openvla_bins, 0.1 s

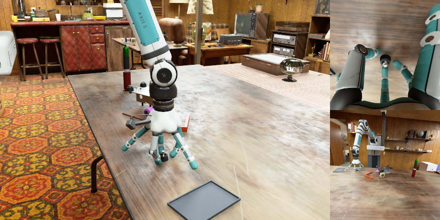R -5 135 855, 0 94 34, 45 -31 84, 44, tips 0 -30 147, 112 -36 130, 18 24 146, -18 24 146, -113 -36 129. Base. Camera 437, 0 -94 -35

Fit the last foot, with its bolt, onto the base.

128 128 128 128 128 128 59 128 130 128 128 128 128 126 125 128 130 126 128 128 128 128 128 128 128
